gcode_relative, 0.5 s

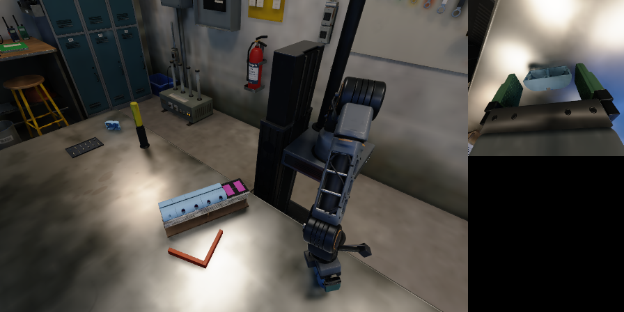R 241 -429 804, 19 20 -96, 73 -69 0, 94. Base. Camera 256 -862 1476, -50 60 -62, 76 65 2

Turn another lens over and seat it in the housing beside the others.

G91 G1 X-5.1 Y-4.3 Z-4.8 A14.9 B-13.9 C-1.8 S93.6
